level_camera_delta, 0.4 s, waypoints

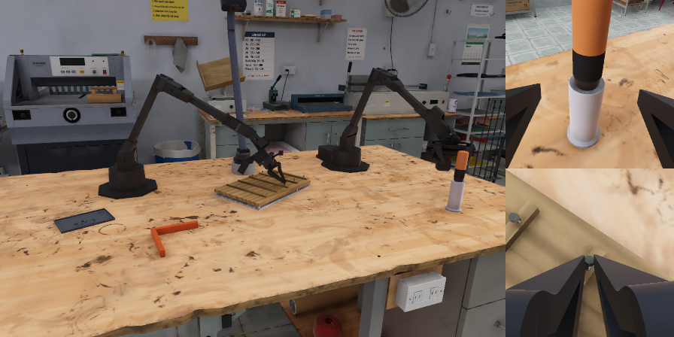R 111 422 1242, 57 81 -12, -6 -10 -99, 6. L 674 333 1167, -25 34 -91, -96 -1 27, 63. Camera 1230, 0 29 96, 100 -1 0

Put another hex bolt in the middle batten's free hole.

R500503500500500500494 L500500500500500500500
